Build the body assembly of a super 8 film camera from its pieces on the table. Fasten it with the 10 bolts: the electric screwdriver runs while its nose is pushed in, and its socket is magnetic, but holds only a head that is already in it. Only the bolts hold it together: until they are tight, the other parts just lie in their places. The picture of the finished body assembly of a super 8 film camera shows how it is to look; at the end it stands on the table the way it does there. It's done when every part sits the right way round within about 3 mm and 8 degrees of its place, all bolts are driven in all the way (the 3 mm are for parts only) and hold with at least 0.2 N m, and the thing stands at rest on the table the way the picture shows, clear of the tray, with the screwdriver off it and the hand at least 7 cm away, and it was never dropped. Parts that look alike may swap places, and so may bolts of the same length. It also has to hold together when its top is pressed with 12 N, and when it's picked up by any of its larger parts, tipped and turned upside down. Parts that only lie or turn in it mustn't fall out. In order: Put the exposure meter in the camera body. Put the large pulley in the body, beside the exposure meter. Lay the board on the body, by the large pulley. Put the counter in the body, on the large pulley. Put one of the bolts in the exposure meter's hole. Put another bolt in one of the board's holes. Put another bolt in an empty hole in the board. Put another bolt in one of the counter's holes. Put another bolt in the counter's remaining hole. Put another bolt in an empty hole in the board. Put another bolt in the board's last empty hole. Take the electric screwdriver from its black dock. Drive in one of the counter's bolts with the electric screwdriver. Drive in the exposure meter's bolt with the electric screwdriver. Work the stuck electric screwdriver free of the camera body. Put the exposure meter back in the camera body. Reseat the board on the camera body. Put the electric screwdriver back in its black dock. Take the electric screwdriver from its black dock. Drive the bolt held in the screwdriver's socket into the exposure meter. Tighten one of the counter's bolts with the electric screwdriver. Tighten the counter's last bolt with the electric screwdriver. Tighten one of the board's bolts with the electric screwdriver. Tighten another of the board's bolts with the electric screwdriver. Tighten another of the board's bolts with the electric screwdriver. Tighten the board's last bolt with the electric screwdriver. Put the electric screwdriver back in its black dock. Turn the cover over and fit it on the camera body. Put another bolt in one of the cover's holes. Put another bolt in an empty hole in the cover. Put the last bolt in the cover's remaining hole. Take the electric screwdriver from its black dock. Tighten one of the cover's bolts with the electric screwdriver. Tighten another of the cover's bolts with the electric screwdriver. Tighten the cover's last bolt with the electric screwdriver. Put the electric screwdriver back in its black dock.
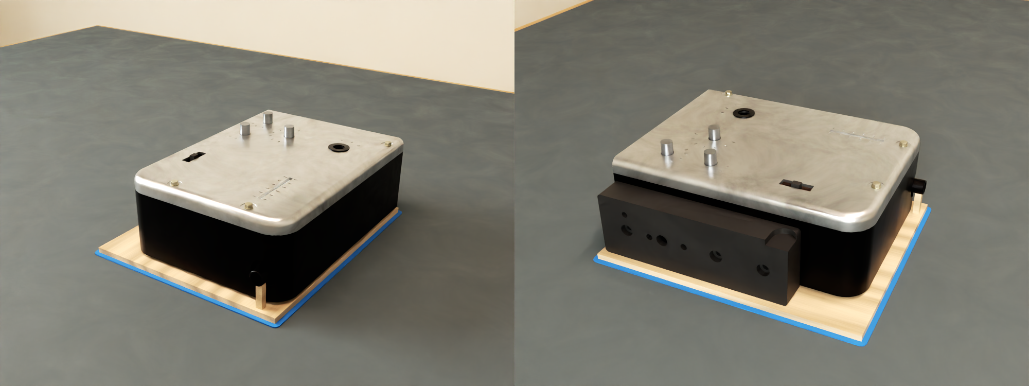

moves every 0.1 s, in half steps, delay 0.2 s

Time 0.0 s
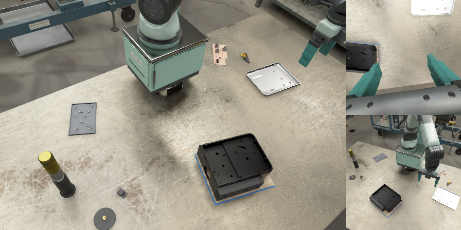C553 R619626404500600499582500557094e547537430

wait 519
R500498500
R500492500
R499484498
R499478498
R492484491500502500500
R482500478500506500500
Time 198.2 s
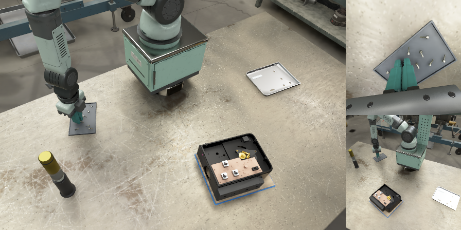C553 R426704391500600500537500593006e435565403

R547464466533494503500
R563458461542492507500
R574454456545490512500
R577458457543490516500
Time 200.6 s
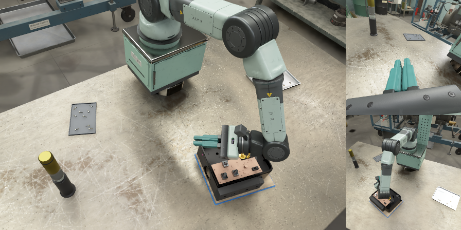C553 R532672353406529516506467594006e554589380

R603512502480462505500
R607516506479460504500
R608518511479460501500
R603520514480460498500
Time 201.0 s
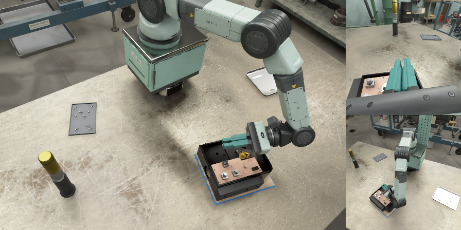C553 R555674353404523487482480596006e569598392

R592522516482464494500
R577520514485470495500
R551520511490478495500
R528518506493486497500
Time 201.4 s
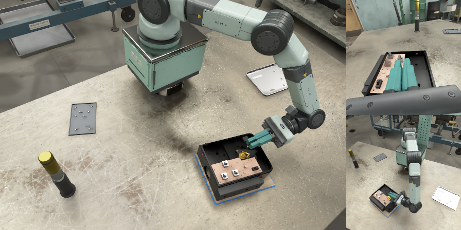C553 R577678356412520457455494589006e579607406

R510520501
R503522498
R499518498
R500512500
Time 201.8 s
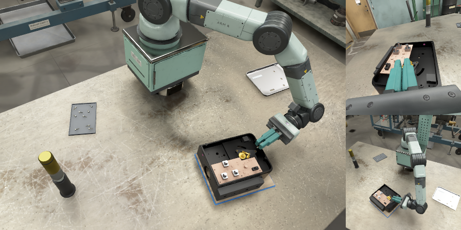C553 R585682357418519446445500584006e582611412

hold
R500502500
hold
hold
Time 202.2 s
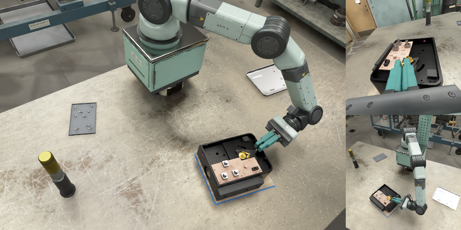C553 R585685357418519447446500584006e582614412

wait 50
R497502499
R497504499
R500504500
R500504500
R500502500
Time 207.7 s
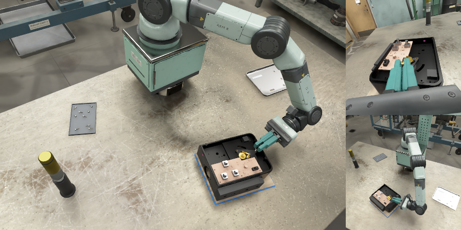C553 R585685357418519447446500584006e582614412

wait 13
R500500500499500498500
R500500500496500498500
R500502500
R500504500
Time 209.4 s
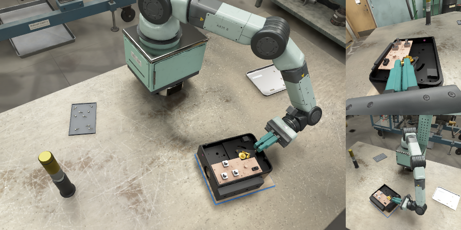C553 R585686357418519446446501584006e582615412

R500504500
R500504500
R500504500
hold
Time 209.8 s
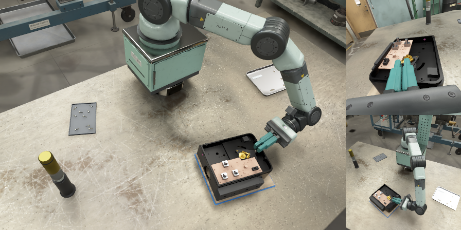C553 R585686357418519446446502584006e582616412

R500502500
hold
R500500500
hold
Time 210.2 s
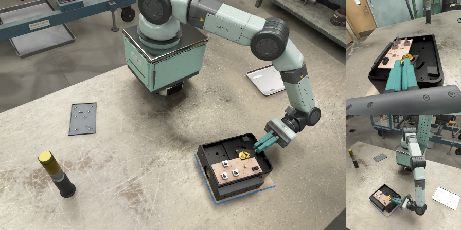C553 R585687357418519446446502584006e582616412

Re508500516
hold
hold
hold
hold
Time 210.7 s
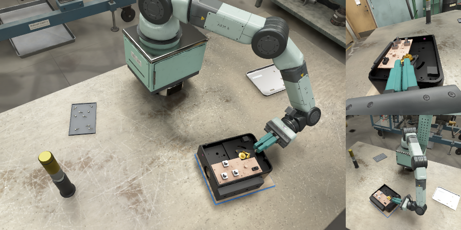C553 R585687357418519446446502584006e583616414

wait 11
R500500500500500500514
R500500500500500500504
hold
hold
hold
hold
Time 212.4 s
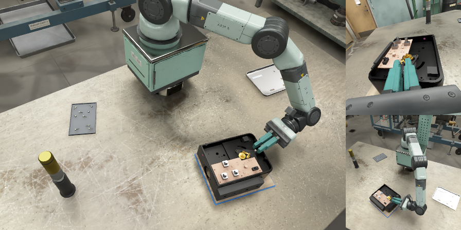C553 R585687357418519446446502584010e583616414

hold
hold
hold
hold
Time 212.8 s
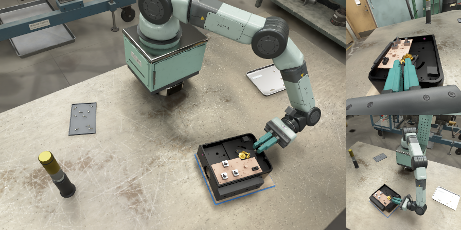C553 R585687357418519446446502584010e583616414

hold
hold
hold
hold
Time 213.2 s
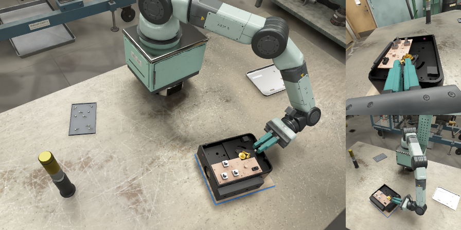C553 R585687357418519446446502584010e583616414

hold
hold
hold
hold
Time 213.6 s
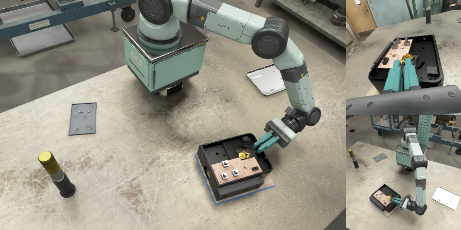C553 R585687357418519446446502584010e583616414

hold
hold
hold
hold
